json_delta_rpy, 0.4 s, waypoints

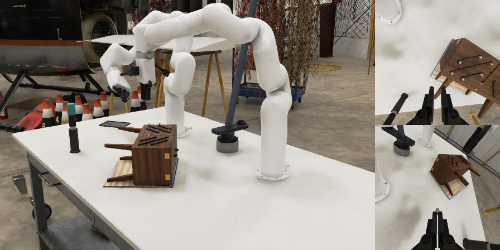R 287 -420 214, 9 82 -56, 88 20 43, 2. L 329 -143 279, 2 -1 -100, 15 99 -1, 12. Camera 1190 1366 635, -56 -78 -27, -81 58 -2

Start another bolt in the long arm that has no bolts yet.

{"right": {"position": {"x": 15.6, "y": 78.2, "z": 27.6}, "rotation": {"roll": 10.2, "pitch": 22.2, "yaw": -9.8}, "grip": 0.00}, "left": {"position": {"x": -6.0, "y": -36.3, "z": 18.6}, "rotation": {"roll": -0.1, "pitch": 1.0, "yaw": 46.6}}}
